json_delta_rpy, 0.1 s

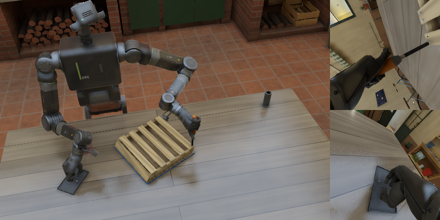R 447 -160 20, 4 -4 -100, 67 -74 5, 2, tips 17 34 106, 18 59 108, 7 44 74, -10 40 66, -21 39 60. L 404 514 204, 12 94 -33, -98 15 8, 0, tips 66 -96 78, 21 -30 71, 6 -28 60, -11 -27 53, -28 -37 67. Base. Camera 1530 158 1415, -72 11 -68, 18 98 -4

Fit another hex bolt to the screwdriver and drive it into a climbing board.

{"right": {"grip": 0.03}, "left": {"position": {"x": -0.6, "y": -1.1, "z": 0.0}}}
